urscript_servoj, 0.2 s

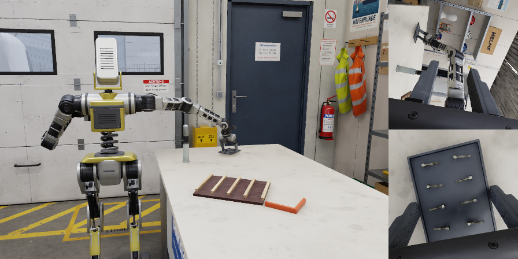R joints 84 54 127 52 -85 -53 112, 223 -787 783, 25 -27 -93, -73 -68 0, 96. L joints 22 29 -10 111 -65 71 36, 400 72 1044, 0 -100 0, 0 0 100, 40. Torso joints 379. Base. Camera -1803 -142 1301, 97 -19 -17, -19 -98 0
servoj([1.4614, 0.9413, 2.2128, 0.9099, -1.4790, -0.9182, 1.9527]) # right
rq_move(33) # right
servoj([0.3852, 0.5117, -0.1809, 1.9332, -1.1345, 1.2469, 0.6283]) # left
rq_move(162) # left
set_torso([0.379])
set_base([0.000, 0.000, 0.0000])

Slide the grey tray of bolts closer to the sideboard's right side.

servoj([1.5078, 0.9317, 2.1875, 0.9920, -1.4482, -0.9145, 1.8855]) # right
rq_move(56) # right
servoj([0.3823, 0.5133, -0.1783, 1.9334, -1.1320, 1.2480, 0.6270]) # left
set_base([0.000, 0.000, 0.0001])
